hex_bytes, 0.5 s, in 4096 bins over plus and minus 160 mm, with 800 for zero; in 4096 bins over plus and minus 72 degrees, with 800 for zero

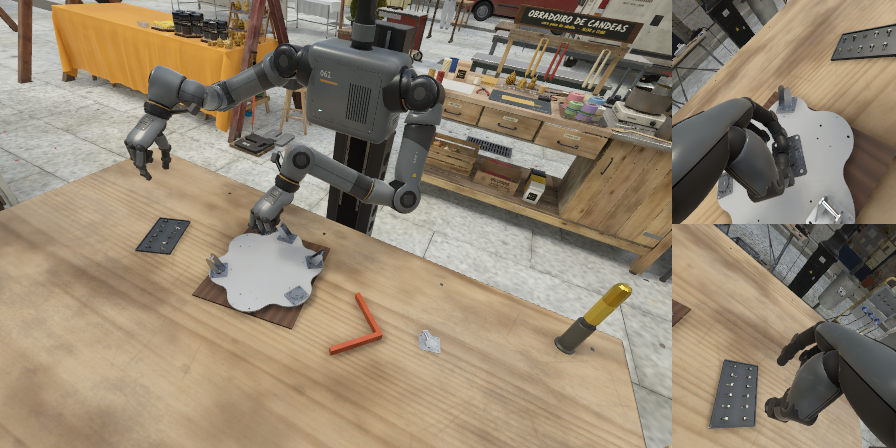R -433 483 760, 1 100 -1, -46 0 -89, 28, tips 17 16 123, 26 77 125, 6 44 75, -13 40 66. L -128 596 688, 1 100 10, 64 -8 76, 0, tips 17 -37 107, 25 -55 108, 6 -45 64, -14 -43 57. Camera 690, 7 63 77, 99 -11 0

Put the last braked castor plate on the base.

800800800800800800B51800800800800800800800800800800800800AE96A89A07FF81C73AFEE800800800800800800800800800800800800
